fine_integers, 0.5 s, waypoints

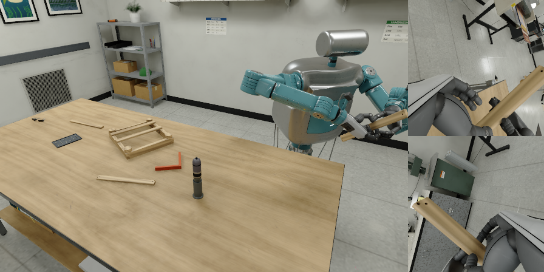R 518 -112 328, 0 100 0, 71 0 -71, 13, tips 17 28 106, 17 66 107, 7 45 63. L 501 -83 313, 4 -100 -4, -71 -5 71, 40, tips 15 -19 124, 24 -75 125, 7 -75 125. Base. Camera 1146 -955 761, -84 23 -49, 27 96 -2
51809,-11157,32797,-14820,-6148,-6099,1287,1697,2782,10645,1738,6649,10705,654,4488,6295,50082,-8319,31257,15310,-6020,6353,4014,1523,-1944,12411,2364,-7455,12538,683,-7461,12508,0,0,0

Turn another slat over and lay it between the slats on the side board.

51783,-11200,32782,-14823,-6149,-6100,0,1740,3482,10442,1841,5902,10401,657,4463,6305,50046,-8199,31254,15318,-6013,6361,4055,1534,-1909,12416,2389,-7473,12560,591,-7506,12536,-8303,-10282,-749
